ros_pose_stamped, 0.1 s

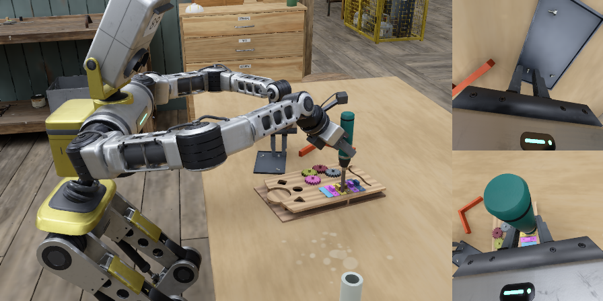R 640 -39 162, 62 36 -70, 50 -87 0, 33. L 477 239 16, 1 0 -100, -100 -8 -1, 21. Base. Camera 447 -1137 691, -9 90 -43, 100 8 -4
right_pose: {position: {x: 0.6399, y: -0.0391, z: 0.1622}, orientation: {x: -0.890, y: -0.237, z: -0.376, w: 0.101}}
right_gripper: {position: 0.0330}
left_pose: {position: {x: 0.4768, y: 0.2385, z: 0.0164}, orientation: {x: -0.734, y: 0.679, z: -0.004, w: 0.000}}
left_gripper: {position: 0.0210}
base: {forward: 0.0000, left: 0.0000, turn_left: 0.000}

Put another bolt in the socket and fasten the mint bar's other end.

right_pose: {position: {x: 0.6400, y: -0.0391, z: 0.1588}, orientation: {x: -0.892, y: -0.237, z: -0.373, w: 0.100}}
right_gripper: {position: 0.0014}
left_pose: {position: {x: 0.4769, y: 0.2386, z: 0.0157}, orientation: {x: -0.735, y: 0.678, z: -0.004, w: 0.000}}
